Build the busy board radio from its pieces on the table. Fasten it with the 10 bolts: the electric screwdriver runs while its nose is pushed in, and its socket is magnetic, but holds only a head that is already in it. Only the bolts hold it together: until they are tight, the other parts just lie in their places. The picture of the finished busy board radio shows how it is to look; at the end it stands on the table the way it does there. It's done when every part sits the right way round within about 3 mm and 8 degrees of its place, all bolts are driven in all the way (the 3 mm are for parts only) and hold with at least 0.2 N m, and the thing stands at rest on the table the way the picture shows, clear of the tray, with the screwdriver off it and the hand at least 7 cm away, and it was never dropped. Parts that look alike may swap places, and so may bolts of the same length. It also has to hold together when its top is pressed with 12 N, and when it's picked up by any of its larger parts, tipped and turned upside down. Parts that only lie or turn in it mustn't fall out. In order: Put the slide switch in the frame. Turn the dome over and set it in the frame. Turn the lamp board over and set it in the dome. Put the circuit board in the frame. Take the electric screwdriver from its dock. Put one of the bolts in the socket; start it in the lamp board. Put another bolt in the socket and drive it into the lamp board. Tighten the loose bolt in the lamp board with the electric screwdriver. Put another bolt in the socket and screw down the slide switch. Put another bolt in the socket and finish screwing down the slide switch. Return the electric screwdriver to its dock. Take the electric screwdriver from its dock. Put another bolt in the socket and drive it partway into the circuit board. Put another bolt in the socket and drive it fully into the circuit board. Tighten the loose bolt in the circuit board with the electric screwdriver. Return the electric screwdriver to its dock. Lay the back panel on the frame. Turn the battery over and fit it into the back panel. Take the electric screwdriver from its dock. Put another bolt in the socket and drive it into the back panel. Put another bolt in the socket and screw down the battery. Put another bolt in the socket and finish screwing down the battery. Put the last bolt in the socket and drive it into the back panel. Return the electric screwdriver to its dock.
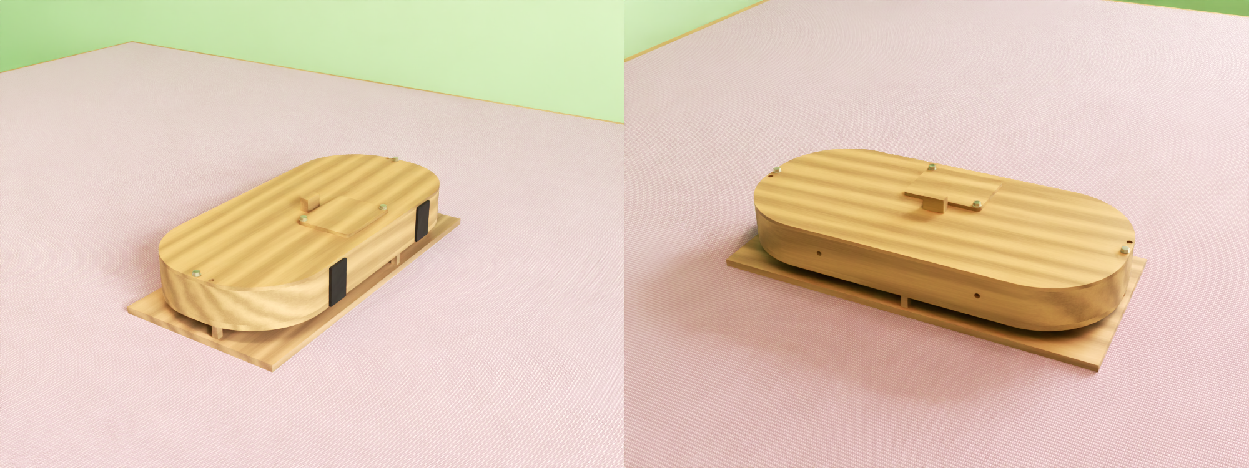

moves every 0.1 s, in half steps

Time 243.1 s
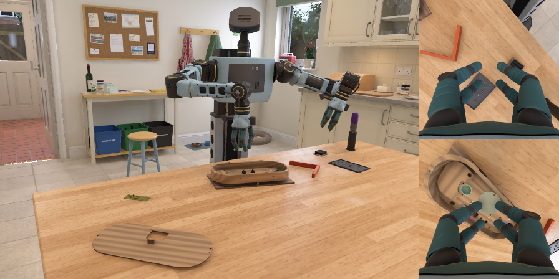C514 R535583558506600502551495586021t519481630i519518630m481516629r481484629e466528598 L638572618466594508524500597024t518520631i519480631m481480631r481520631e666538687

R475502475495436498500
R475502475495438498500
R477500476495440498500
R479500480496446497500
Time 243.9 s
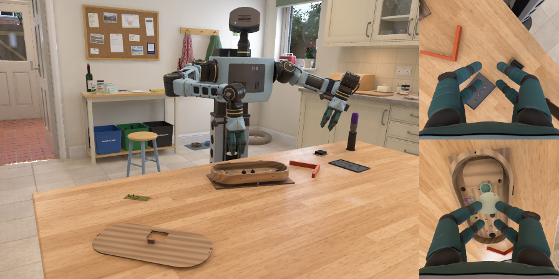C514 R528584550508600502485499599020t519481630i519518630m481516629r481484629e464527599 L638572618466594508524500597024t518520631i519480631m481480631r481520631e666537687

R494500494497484499500
R495500496
R497500499
hold
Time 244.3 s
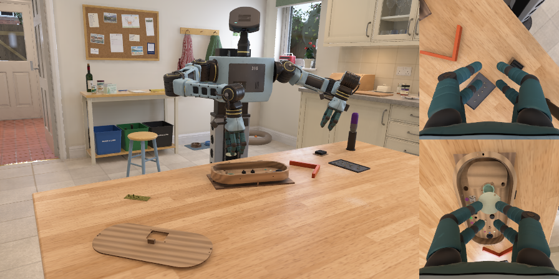C514 R527585549508600501478501597020t519482630i519518630m481515629r481485629e464527599 L638572618466594508524500597024t518520631i519480631m481480631r481520631e666537687

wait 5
R498500501
R498506501
R498514501
R499526503
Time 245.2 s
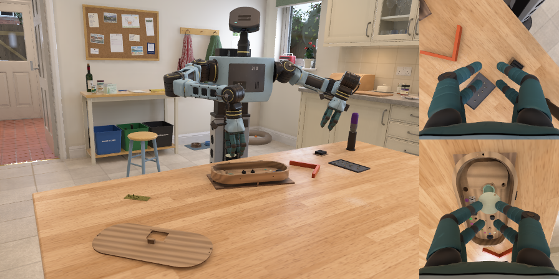C514 R527586549508600501478501598020t519482630i519518630m481515629r481485629e464527599 L638572618466594508524500597024t518520631i519480631m481480631r481520631e666537687

R499536503
R499546503501502502500
R500550500
R500552500
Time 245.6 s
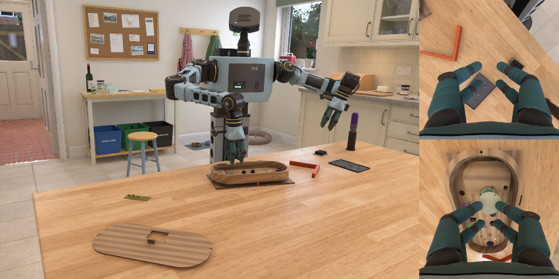C514 R527593549507600502479500598020t519482630i519518630m481515629r481485629e466530599 L638572618466594508524500597024t518520631i519480631m481480631r481520631e666537687

R500548500
R500536500
R500524500
R498512501
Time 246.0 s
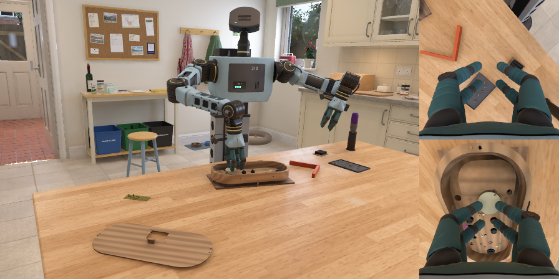C514 R527600548507600502479500598020t519482630i519518630m481515629r481485629e467533599 L638572618466594508524500597024t518520631i519480631m481480631r481520631e666537687

hold
hold
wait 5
R501502502
R501506502
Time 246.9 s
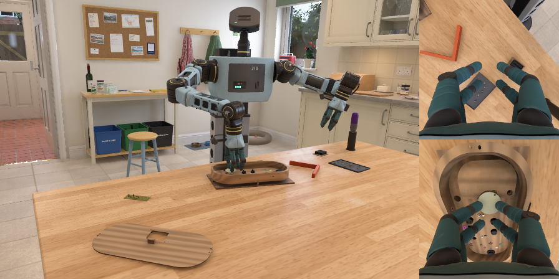C514 R527601548507600502479500598020t519482630i519518630m481515629r481485629e467533599 L638572618466594508524500597024t518520631i519480631m481480631r481520631e666537687

R502510503499500498500
R502512503
R502512503
hold
